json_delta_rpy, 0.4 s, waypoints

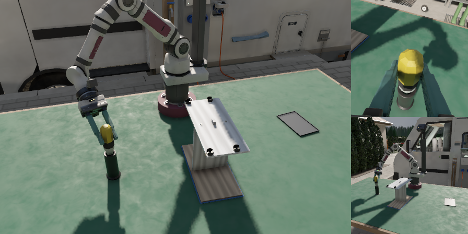R 347 -315 164, 81 26 -52, 30 -95 0, 33. Camera 1079 -308 745, -78 22 -58, 27 96 0

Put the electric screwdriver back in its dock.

{"arm": {"position": {"x": 0.1, "y": -0.5, "z": -8.7}, "rotation": {"roll": 0.0, "pitch": 0.0, "yaw": -0.1}, "grip": 0.00}}
